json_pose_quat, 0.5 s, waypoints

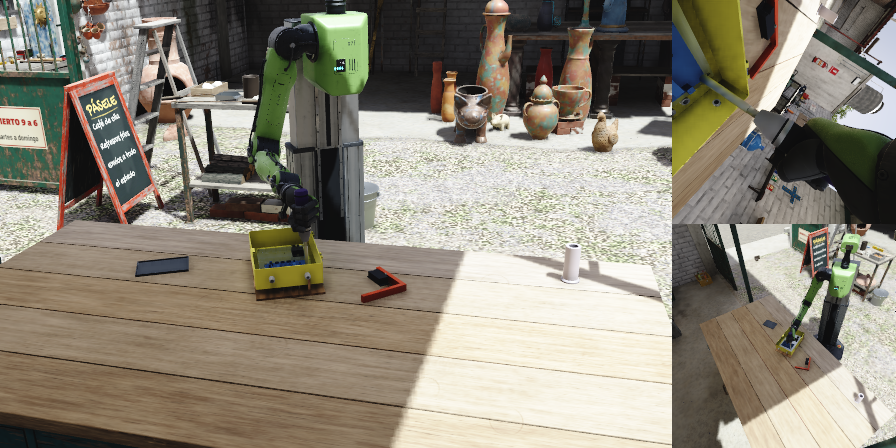R 607 -327 956, 77 -64 -9, 63 77 -6, 0, tips 36 66 101, 20 34 72, 6 33 71, -9 29 67. Base. Camera 2179 -751 1590, -88 30 -37, 34 94 -3
{"arm": {"position": [0.607, -0.327, 0.956], "rotation": [0.628, 0.230, 0.701, -0.248], "gripper": 0.000, "thumb": [0.036, 0.066, 0.101], "index": [0.020, 0.034, 0.072], "middle": [0.006, 0.033, 0.071], "ring": [-0.009, 0.029, 0.067]}, "base": [0.000, 0.000, 0.000]}

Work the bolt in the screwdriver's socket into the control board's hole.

{"arm": {"position": [0.608, -0.329, 0.956], "rotation": [0.632, 0.225, 0.698, -0.252], "thumb": [0.034, 0.072, 0.097], "index": [0.021, 0.045, 0.054], "middle": [0.006, 0.045, 0.057], "ring": [-0.010, 0.043, 0.052]}}
